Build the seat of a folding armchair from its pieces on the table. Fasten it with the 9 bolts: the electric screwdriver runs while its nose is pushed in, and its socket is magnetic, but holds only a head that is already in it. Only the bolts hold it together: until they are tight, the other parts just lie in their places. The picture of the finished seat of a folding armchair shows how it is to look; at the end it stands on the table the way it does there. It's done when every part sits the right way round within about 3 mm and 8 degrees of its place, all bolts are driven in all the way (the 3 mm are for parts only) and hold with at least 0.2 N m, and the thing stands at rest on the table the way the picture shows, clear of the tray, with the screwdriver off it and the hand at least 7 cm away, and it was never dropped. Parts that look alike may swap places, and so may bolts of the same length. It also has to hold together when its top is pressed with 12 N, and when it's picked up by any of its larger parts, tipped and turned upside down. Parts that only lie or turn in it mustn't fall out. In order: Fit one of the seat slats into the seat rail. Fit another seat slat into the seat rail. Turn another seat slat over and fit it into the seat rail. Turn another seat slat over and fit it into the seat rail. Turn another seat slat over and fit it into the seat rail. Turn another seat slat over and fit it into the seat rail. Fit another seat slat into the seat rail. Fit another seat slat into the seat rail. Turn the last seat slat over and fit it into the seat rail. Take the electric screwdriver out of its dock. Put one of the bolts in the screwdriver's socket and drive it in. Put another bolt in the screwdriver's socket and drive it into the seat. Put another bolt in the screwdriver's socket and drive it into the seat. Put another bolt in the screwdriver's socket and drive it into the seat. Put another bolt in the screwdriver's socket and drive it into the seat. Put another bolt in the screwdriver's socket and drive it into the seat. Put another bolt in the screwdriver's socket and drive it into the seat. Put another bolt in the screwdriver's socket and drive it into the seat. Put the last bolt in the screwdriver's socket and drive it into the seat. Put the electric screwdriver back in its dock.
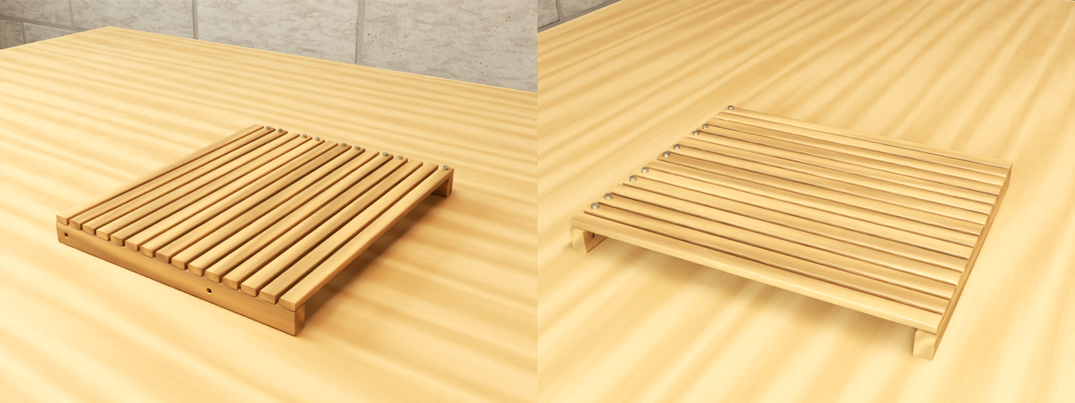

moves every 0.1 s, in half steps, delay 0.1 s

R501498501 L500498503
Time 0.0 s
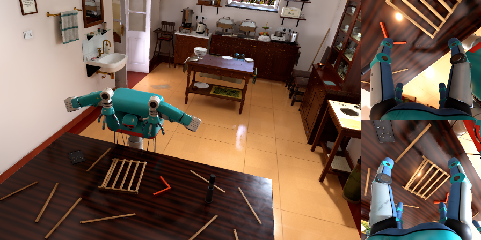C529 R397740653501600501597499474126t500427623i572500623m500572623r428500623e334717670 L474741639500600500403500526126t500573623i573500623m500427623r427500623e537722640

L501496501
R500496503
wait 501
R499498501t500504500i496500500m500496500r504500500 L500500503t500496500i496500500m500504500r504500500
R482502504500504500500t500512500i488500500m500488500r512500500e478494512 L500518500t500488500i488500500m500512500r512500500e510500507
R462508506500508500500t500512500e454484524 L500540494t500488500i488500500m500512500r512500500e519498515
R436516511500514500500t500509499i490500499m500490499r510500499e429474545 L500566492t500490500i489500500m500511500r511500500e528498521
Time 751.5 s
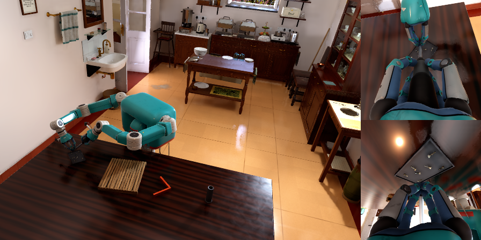C529 R326809666549586487577465553000t500494625i506500625m500505624r495500623e327767740 L353785660436575516476460588023t500519622i519500622m500483622r483500622e447743610

Lt501477486i466504474m505525484r527505482
Lt501477486i466504474m505525484r527505482
Lt501477486i466504474m505525484r527505482
Lt501477486i466504474m505525484r527505482
Lt501477486i466504474m505525484r527505482
Lt501477486i466504474m505525484r527505482
L503496503t501477486i466504474m505525484r527505482
Lt501477486i466504474m505525484r527505482
Lt501477486i466504474m505525484r527505482
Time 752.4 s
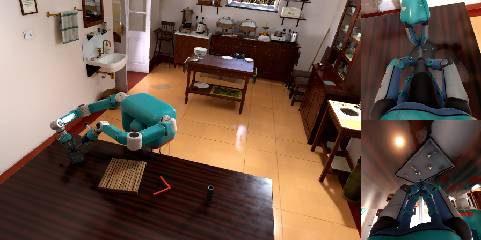C529 R326809666549586487577465553000t500494625i506500625m500505624r495500623e327767740 L353785660435575516476460588023t500519622i519500622m500483622r483500622e447743610

L501496501t501477486i466504474m505525484r527505482
L500496500t501477486i466504474m505525484r527505482
Lt501477486i466504474m505525484r527505482
Lt501477486i466504474m505525484r527505482
Lt501477486i466504474m505525484r527505482
Lt501477486i466504474m505525484r527505482
L501498501t501477486i466504474m505525484r527505482
Lt501477486i466504474m505525484r527505482
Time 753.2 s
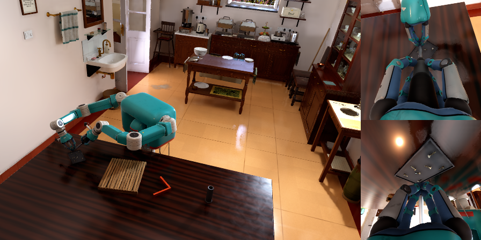C529 R326809666549586487577465553000t500494625i506500625m500505624r495500623e327767740 L353785659436575516476460588023t500519622i519500622m500483622r483500622e447743610

L503496503t501477486i466504474m505525484r527505482
Lt501477486i466504474m505525484r527505482
L501494501t501477486i466504474m505525484r527505482
Lt501477486i466504474m505525484r527505482
L500496500t501477486i466504474m505525484r527505482
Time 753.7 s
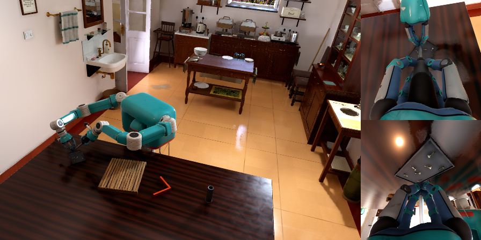C529 R326809666549586487577465553000t500494625i506500625m500505624r495500623e327767740 L353785660436575516476460588023t500519622i519500622m500483622r483500622e447743610

Lt501477486i466504474m505525484r527505482
L503498500t501477486i466504474m505525484r527505482
Lt501477486i466504474m505525484r527505482
Lt501477486i466504474m505525484r527505482
L503496503t501477486i466505474m505525484r527505482
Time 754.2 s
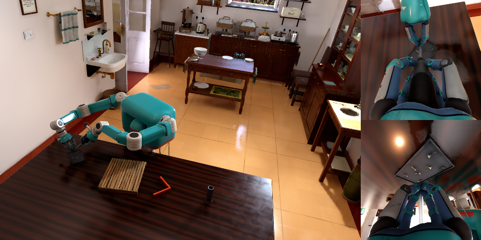C529 R326809666549586487577465553000t500494625i506500625m500505624r495500623e327767740 L353785659435575516476460588023t500519622i519500622m500483622r483500622e447743610

Lt501477486i466505474m505525484r527505482
L500496503t501477486i466505474m505525484r527505482
Lt501477486i466505474m505525484r527505482
Lt501477486i466505474m505525484r527505482
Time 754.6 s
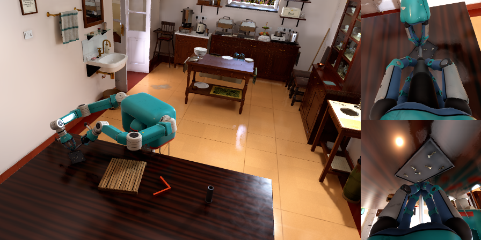C529 R326809666549586487577465553000t500494625i506500625m500505624r495500623e327767740 L352785660435575516476460588023t500519622i519500622m500483622r483500622e446743610

L501496501t501477486i466505474m505525484r527505482
L500498503t501477486i466505474m505525484r527505482
Lt501477486i466505474m505524484r527505482
Lt501477486i466505474m505525484r527505482
Lt501477486i466505474m505524484r527505482
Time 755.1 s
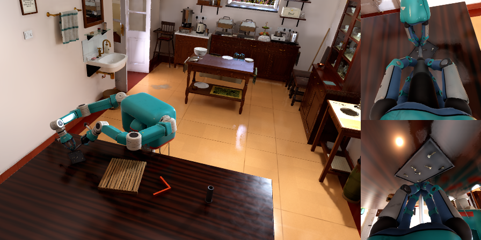C529 R326809666549586487577465553000t500494625i506500625m500505624r495500623e327767740 L352786660435575516476460588023t500519622i519500622m500483622r483500622e446744610

Lt501477487i466505475m505524485r527505483
Lt501477486i466505474m505524485r527505482
Lt501477486i466505474m505524485r527505482
L501496501501502501500t501477486i466505474m505524485r527505482
Rt500512493i482500489m500485491r516500491 Lt501477486i466505474m505524485r527505482
Rt500511494i484500491m500487493r513500493 Lt501476486i466505475m505524485r527505483
R499500501t500510495i486500493m500488494r512500494 L503494503500500500500t501476486i466505475m505524485r527505483
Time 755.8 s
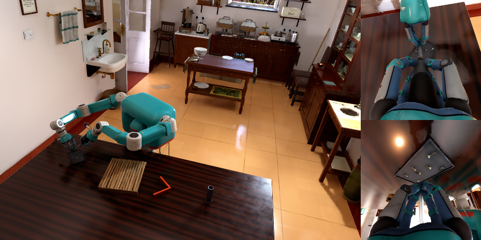C529 R326809666549586487577465553000t500494625i506500625m500505624r495500623e327767740 L352786660435574517476459588023t500519622i519500622m500483622r483500622e446744610

R494504503t500509495i487500493m500490494r510500494 Lt501477486i466505474m505524485r527505482
R489512505t500508495i488500493m500490494r510500494 Lt501477486i466505474m505524485r527505482
R481520507i488500494m500491495r509500495 Lt501477486i466505474m505524485r527505482
R479522506t500508496i490500494m500492496r508500496 Lt501478487i466505474m505524485r527505482
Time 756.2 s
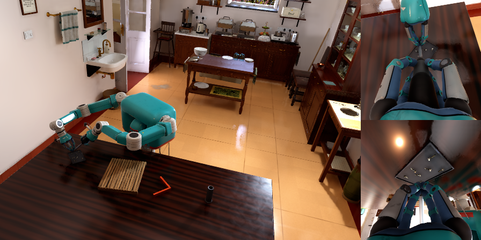C529 R324811666549586487577465553000t500493625i507500625m500505624r494500624e328767740 L352786660435574517476460588023t500519622i519500622m500483622r483500622e446744610

R479522506i489500494 Lt501478487i466505474m505524485r527505482
R484514507t500508496i490500494 Lt501477486i466505474m505524485r527505482
R493504504t500507496i490500495m500492496r508500496 Lt501477486i466505474m505524485r527505482
Lt501477486i466505474m505524485r527505482
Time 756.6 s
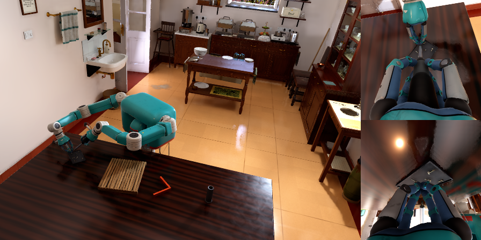C529 R320815667549586487577465553000t500493625i507500625m500506624r494500624e328768739 L352786660435574517476459588023t500519622i519500622m500483622r483500622e446744610

Lt501478487i466505474m505524485r527505482
Lt501478487i466505474m505524485r527505482
Lt501477486i466505474m505524485r527505482
Lt501477486i466505474m505524485r527505482
Lt501477486i466505474m505524485r527505482
Lt501478487i466505474m505524485r527505482
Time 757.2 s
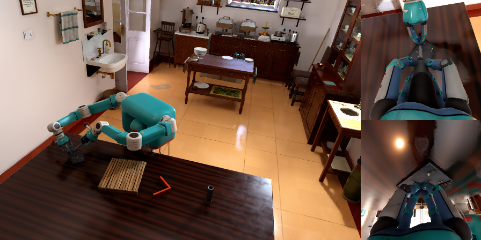C529 R320816667549586487577465553000t500493625i507500625m500506624r494500624e328768739 L352786660435574517476459588023t500519622i519500622m500483622r483500622e446744610

Lt501478487i466505474m505524485r527505482
Lt501477486i466505474m505524485r527505482
Lt501477486i466505474m505524485r527505482
Lt501477486i466505474m505524485r527506482
Lt501478487i466505474m505524485r527506482
Lt501478487i466505474m505524485r527506482
Lt501477486i466505474m505524485r527506482
Lt501477486i466505474m505524485r527506482
Lt501477486i466505474m505524485r527506482
Lt501478487i466505474m505524485r527506482
Lt501478487i466505474m505524485r527506482
Lt501477486i466505474m505524485r527506482
Lt501477486i466505474m505524485r527506482
Lt501477486i466505474m505524485r527506482
Lt501478487i466505474m505524485r527506482
Lt501478487i466505474m505524485r527506482
Lt501477486i466505474m505524485r527506482
Lt501477486i466505474m505524485r527506482
Lt501477486i466505474m505524485r527506482
Lt501478487i466505474m505524485r527506482
Lt501478487i466505474m505524485r527506482
Lt501477486i466505474m505524485r527506482
Lt501477486i466505474m505524485r527506482
Lt501477486i466505474m505524485r527506482
Lt501478487i466505474m505524485r527506482
Lt501478487i466505474m505524485r527506482
Lt501477486i466505474m505524485r527506482
Lt501477486i466505474m505524485r527506482
Lt501477486i466505474m505524485r527506482
Lt501478487i466505474m505524485r527506482
Lt501478487i466505474m505524485r527506482
Lt501477486i466505474m505524485r527506482
Lt501477486i466505474m505524485r527506482
Lt501477487i466505475m505524486r527506483
Lt501478487i466505474m505524485r527506482
Lt501478487i466505474m505524485r527506482
Lt501477486i466505474m505524485r527506482
Lt501477486i466505474m505524485r527506482
Lt501477486i466505474m505524485r527506482
Lt501478487i466505475m505524486r527506483
Lt501478487i466505474m505524485r527506482
Lt501477486i466505474m505524485r527506482
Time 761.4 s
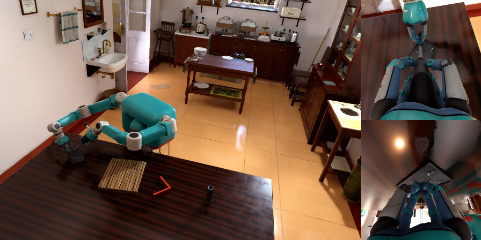C529 R320816667549586487577465553000t500493625i507500625m500506624r494500624e328768739 L352786660435574517476459588023t500519622i519500622m500483622r483500622e446744610

Lt501477486i466505474m505524485r527506482
Lt501477486i466505474m505524485r527506482
Lt501478487i466505475m505524486r527506483
Lt501478487i466505474m505524485r527506482
Lt501477486i466505474m506524485r527506482
Lt501477486i466505474m506524485r527506482
Lt501477487i466505475m506524486r527506483
Lt501478487i466505474m506524485r527506482
Lt501477487i466505475m506524486r527506483
Lt501477486i466505474m506524485r527506482
Lt501477486i466505474m506524485r527506482
Lt501477486i466505474m506524485r527506482
Lt501477487i466505475m506524486r527506483
Lt501477487i466505475m506524486r527506483
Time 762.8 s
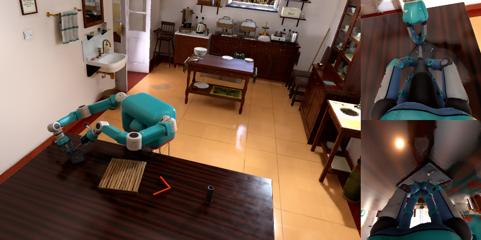C529 R320816667549586487577465553000t500493625i507500625m500506624r494500624e328768739 L352786660435574517476459588023t500519622i519500622m500483622r483500622e446744610

Lt501477486i466505474m506524485r527506482
Lt501477486i466505474m506524485r527506482
Lt501477486i466505474m506524485r527506482
R503498500503504500500t500507497i491500495m500493496r507500496 L506496495501496499500t501477486i466505474m506524485r526506482
R504496496510518502500t500503498i496500497m500498498r502500498 L516494482507490493500t501477486i466505474m506524485r526506482
R506496492520534503500t500497499i502500498m500504499r496500499 L528490463515480486500t501477486i466505474m506524485r526506482
R509494489530552505500t500495498i505500498m500507499r494500499 L541486442520468478500t501477486i466505474m506524485r526506482
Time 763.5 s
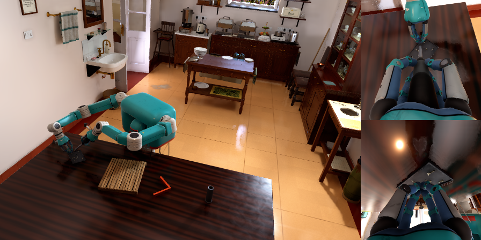C529 R320816667548587487579464550000t500493625i507500625m500506624r494500624e329768738 L353786659436575516474459587023t500519622i519500622m500483622r483500622e448744609

R512494486535566505500 L550486428526460472500t501477486i466505474m506524485r526506482
R512494483537572507500m500504500r496500500 L555488424528456471500t501477486i466505474m506524485r526506482
R510496482537576507500 L556488422525452471500t501477486i466505474m506524485r526506482
R510496482534578507500 L556488422522452471500t501477486i466505474m506524485r526506482
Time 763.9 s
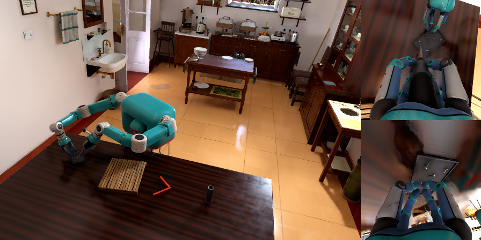C529 R321815664539592489592461498011t500488623i512500623m500512623r489500623e329767737 L364784643447584515442452566023t500519622i519500622m500483622r483500622e456742602

R510496485529578508500e500488489 L556488422521450472500t501477486i466505474m506524485r526506482
R510494485528578509500 L553486422519450474500t501477487i466505475m506524486r526506483
R510492485527580511500 L555486424518448472500t501477487i466505475m506524486r526506483
R512494483525580509500 L559488422515448472500t501477486i466505474m506524485r526506482
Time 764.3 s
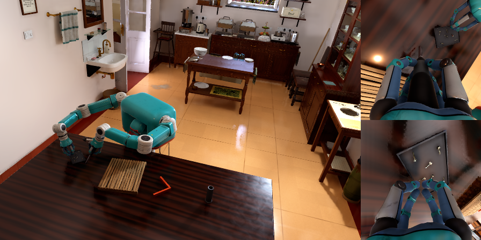C529 R323815660528596492575473439012t500488623i512500623m500513623r487500623e329765734 L376782626460591512414459531023t500519622i519500622m500483622r483500622e466739597

R512496483522582509500 L560488421511448473500t501477486i466505474m506524485r526506483
R512496483518582510500 L557488421509446475500t501477486i466505474m506524485r526506483
R510494485517582512500 L556488422509446475500t501477487i466505475m506524486r526506483e529476492
R510494482515582513500e508492479 L556486422506446475500t501477487i466505475m506524486r526506483
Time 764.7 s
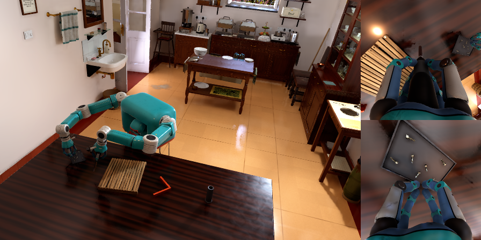C529 R325815656517598495527491404012t500488623i512500623m500513623r487500623e331764730 L389781609475597508403476490023t500519622i519500622m500483622r483500622e473736594

R510494482512580513500 L557486424504446475500t501477486i466505474m506524485r526506483e520482498
R512500486511578512500e506504480 L554492427502446476500t501477486i466505474m506524485r526506483
R508490485505570511500 L544482436499452482500t501477486i466505474m506524485r526506483
R507490490504554510500 L537486454498466486500t501477486i466505474m506524485r526506483
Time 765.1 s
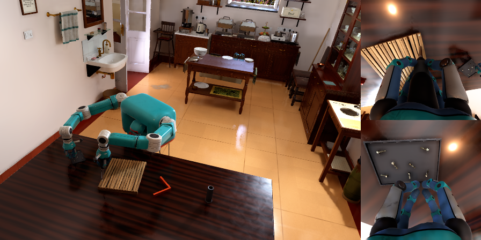C529 R327815653508600498475500403012t500488623i512500623m500513623r487500623e332763725 L400780594490599506411493455023t500519622i519500622m500483622r483500622e478731593

R504500496503534506500 L525496471499478490500t501477487i466505475m506523486r526506483
R502498496500516503500 L508496485t501477486i466505474m506523485r526506483
L503496497499498499500t501477486i466505474m506524485r526506483
Lt501477486i466506474m506523485r526506483
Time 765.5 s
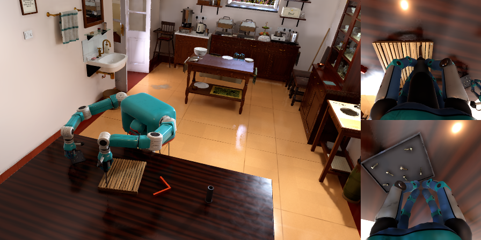C529 R328815650501600500443500418012t500488623i512500623m500513623r487500623e334762723 L406778584498600504424501435023t500519622i519500622m500483622r483500622e479730593

Lt501477487i466506475m506523486r526506483
Lt501477487i466506475m506523486r526506483
Lt501477487i466506475m506523486r526506483
Lt501477486i466506474m506523485r526506483
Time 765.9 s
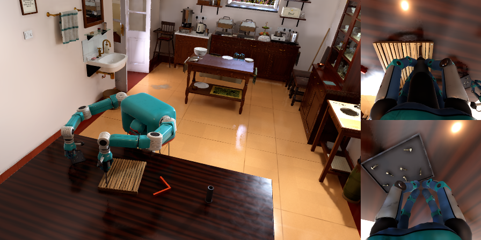C529 R328814650501600499443500418012t500488623i512500623m500513623r487500623e334762723 L407778584498600504424501436023t500519622i519500622m500484622r483500622e479730593

Lt501477486i466506474m506523485r526506483
L501494501t501477486i466506474m506523485r526506483
Lt501477487i466506475m506523486r526506483
Lt501477487i466506475m506523486r526506483
Lt501477487i466506475m506523486r526507484
Lt501477486i466506474m506523486r526507483
Lt501477486i466506474m506523486r526507483
Lt501477486i466506474m506523486r526507483
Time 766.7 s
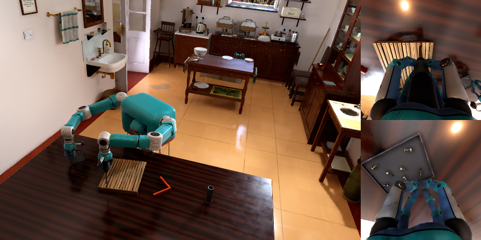C529 R328814651501600499443500418012t500488623i512500623m500513623r487500623e334762723 L406778584498600504423501436023t500519622i519500622m500484622r483500622e479730593

Lt501477487i466506475m506523486r526507484
Lt501477487i466506475m506523486r526507484
Lt501477486i466506474m506523486r526507483
Lt501477486i466506474m506523486r526507483
Lt501477486i466506474m506523486r526507483
Lt501477486i466506474m506523486r526507483
Lt501477486i466506474m506523486r526507483
Lt501477486i466506474m506523486r526507483
Lt501477486i466506474m506523486r526507483
Lt501477486i466506474m506523486r525507483
Lt501477486i466506474m506523486r525507483
Lt501477486i466506474m506523486r525507483
Lt501477486i466506474m506523486r525507483
Lt501477486i466506474m506523486r525507483
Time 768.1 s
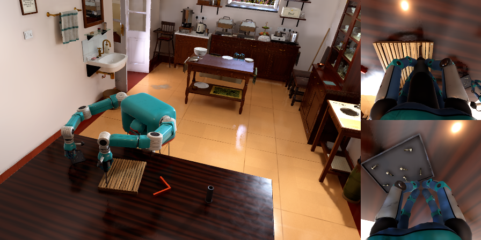C529 R328814651501600499443500418012t500488623i512500623m500513623r487500623e334762723 L406778584498600504423501436023t500519622i519500622m500484622r483500622e479730593

Lt501477486i466506474m506523486r525507483
Lt501477486i466506474m506523486r525507483
Lt501477486i466506474m506523486r525507483
L504498502t501477486i466506474m506523486r525507483
L510506496t501477486i466506474m506523486r525507483
L511512495t501477486i466506474m506523486r525507483
L508510500t501477486i466506474m506523486r525507483
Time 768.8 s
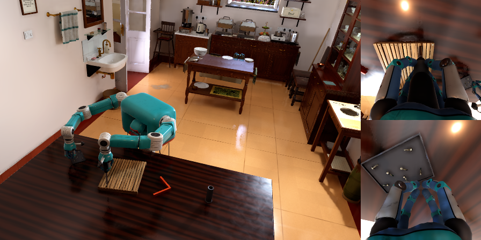C529 R328814651501600499443500418012t500488623i512500623m500513623r487500623e334762723 L407779584498600503423501436023t500519622i519500622m500484622r483500622e480730593

L503506506t501477486i466506474m506523486r525507483
L501502504t501477487i466506475m506523487r525507484
Lt501477487i466506475m506523487r525507484
L501496501t501477486i466506474m506523486r525507484
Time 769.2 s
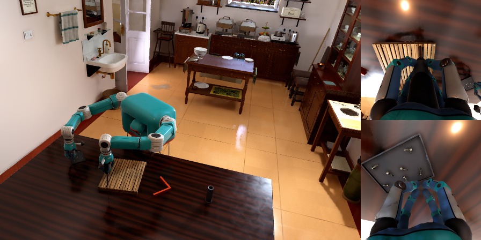C529 R328814651501600499443500418012t500488623i512500623m500513623r487500623e334762723 L408782584498600504423501436023t500519622i519500622m500483622r483500622e481731593

Lt501477486i466506475m506523486r525507484
Lt501477486i466506474m506523486r525507484
Lt501477486i466506474m506523486r525507484
Lt501477486i466506474m506523486r525507484
Lt501477486i466506474m506523486r525507484
Lt501477486i466506474m506523486r525507484
Lt501477486i466506474m506523486r525507484
Lt501477486i466506474m506523486r525507484
Lt501477486i466506474m506523486r525507484
Lt501477486i466506474m506523486r525507484
Lt501477486i466506474m506523486r525507484
Lt501477486i466506474m506523486r525507484
Lt501477486i466506474m506523486r525507484
Lt501477486i466506474m506523486r525507484
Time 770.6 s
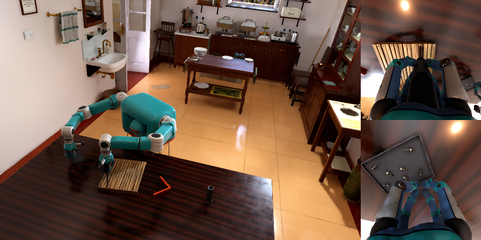C529 R328814651501600499443500418012t500488623i512500623m500513623r487500623e334762723 L408782584498600504423501436023t500519622i519500622m500483622r483500622e481731593

Lt501477486i466506474m506523486r525507484
Lt501477486i466506474m506523486r525507484
Lt501477486i466506474m507523486r525507484
Lt501477486i466506474m507523486r525507484
Lt501477486i466506474m507523486r525507484
L501496501t501477486i466506474m507523486r525507484
Lt501477486i466506474m507523486r525507484
L500498500t501477486i466506474m507523486r525507484
Lt501477486i466506474m507523486r525507484
L501498501t501477486i466506474m507523486r525507484
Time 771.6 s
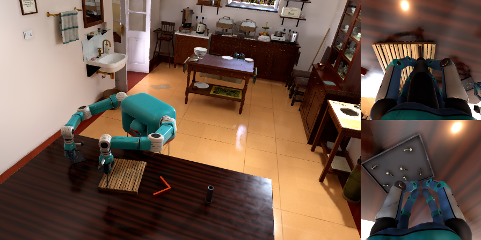C529 R328814651501600499443500418012t500488623i512500623m500513623r487500623e334762723 L408782584498600504423501436023t500519622i519500622m500483622r483500622e481731593

L503498503t501477486i466506474m507523486r525507484
L503500503t501477486i466506474m507523486r525507484
Lt501477486i466506474m507523486r525507484
L500498503t501477486i466506474m507523486r525507484
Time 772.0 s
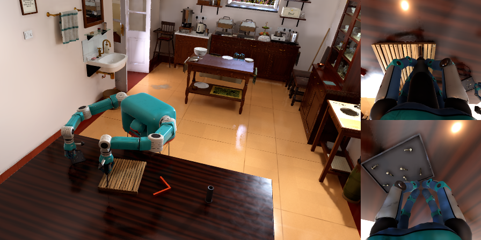C529 R328814651501600499443500418012t500488623i512500623m500513623r487500623e334762723 L408783584498600504423501436023t500519622i519500622m500483622r483500622e481732593

L500498503t501477486i466506474m507523486r525507484
Lt501477487i466506475m507523486r525507485
L501500501t501477487i466506475m507523486r525507485
Lt501477486i466506474m507523486r525507484
Lt501477486i466506474m507523486r525507484
Lt501477486i466506474m507523486r525507484
Lt501477487i466506475m507523486r525507484
Lt501477487i466506475m507523486r525507484
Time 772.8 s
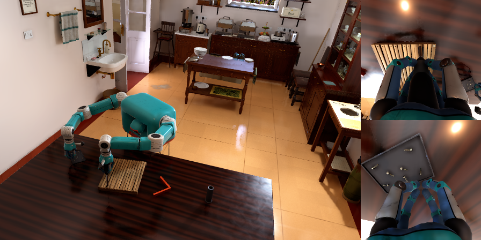C529 R328814651501600499443500418012t500488623i512500623m500513623r487500623e334762723 L408783584498600503423500436023t500519622i519500622m500483622r483500622e481732593

Lt501477487i466506475m507523486r525507485
Lt501477487i466506475m507523486r524507485
L501498501t501477487i466506475m507523486r524507485
L501492499t501477487i466506475m507523486r525507485
L500486497t501477487i466506475m507523486r525507485
L500486500t501477486i466506474m507523486r525507484
Lt501477486i466506475m507523486r525507484
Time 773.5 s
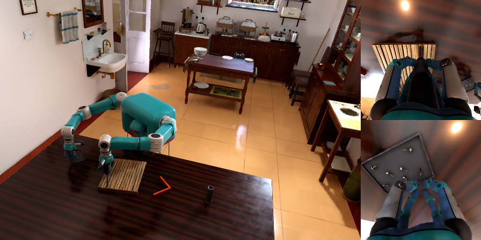C529 R328814650501600499443500418012t500488623i512500623m500513623r487500623e334762723 L408782583498600504424501436023t500519622i519500622m500483622r483500622e481732593

L501494501t501477486i466506475m507523486r525507484
Lt501477486i466506475m507523486r525507484
Lt501477486i466506475m507523486r525508484
Lt501477486i466506475m507523486r525508484
Lt501477486i466506475m507523486r525508484
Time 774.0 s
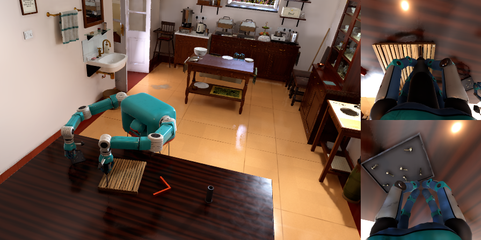C529 R328814650501600499443500418012t500488623i512500623m500513623r487500623e334762723 L408782583498600504423501436023t500519622i519500622m500483622r483500622e481731593

Lt501477486i466506475m507523486r524508484
Lt501477486i466506475m507523486r524508484
Lt501477486i466506474m507523486r524508484
Lt501477486i466506474m507523486r524508484
Lt501477486i466506475m507523486r524508485
Lt501477486i466506475m507523486r524508485
Lt501477486i466506475m507523486r524508485
Lt501477486i466506475m507523486r524508485
Lt501477486i466506475m507523486r524508485
Lt501477486i466506475m507523486r524508485
Lt501477486i466506475m507523486r524508485
Lt501477486i466507475m507523486r524508485
Lt501477486i466507475m507523486r524508485
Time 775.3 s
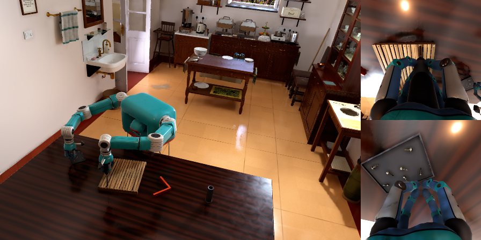C529 R328814651501600499443500418012t500488623i512500623m500513623r487500623e334762723 L408782583498600504423501436023t500519622i519500622m500483622r483500622e481731593

Lt501477486i466507475m507523486r524508485
Lt501477486i466507475m507523486r524508485
L500496503t501477486i466507475m507522486r524508485
L501498504t501477486i466507475m507522486r524508485
L503500503t501477486i466507475m507522486r524508485
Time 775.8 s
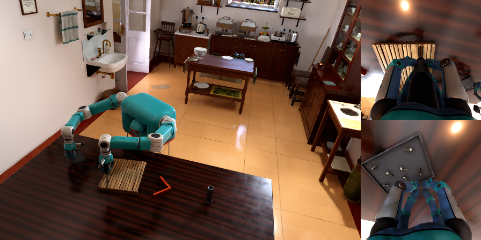C529 R328814651501600499443500418012t500488623i512500623m500513623r487500623e334762723 L408782583498600504423501436023t500519622i519500622m500483622r483500622e480731593

Lt501477487i466507475m507522487r524508485
L503498503t501477487i466507475m507522487r524508485
L501498504t501477486i466507475m507522486r524508485
Lt501477486i466507475m507522486r524508485
